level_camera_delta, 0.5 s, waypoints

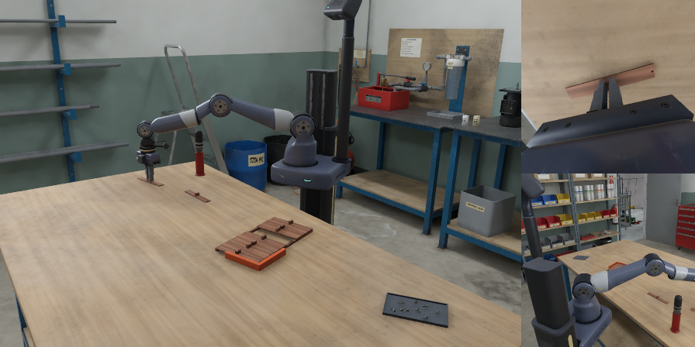R -490 640 1968, 1 100 0, 75 -1 -66, 7. Base. Camera 660, 0 30 95, 100 0 0

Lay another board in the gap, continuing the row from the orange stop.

R524431473500476500497 B500500500
